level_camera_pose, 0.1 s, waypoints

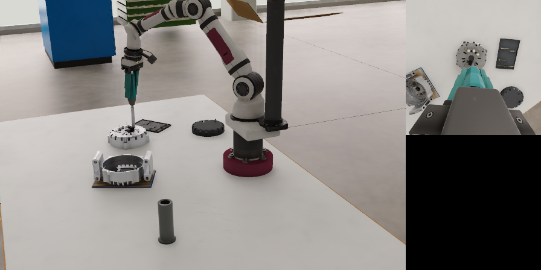R -283 602 1993, -13 99 8, 51 0 86, 31. Camera 1561, -1 36 93, 100 2 0
R429651748487599508551500586031

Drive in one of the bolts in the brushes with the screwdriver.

R429651748487599507551500586021
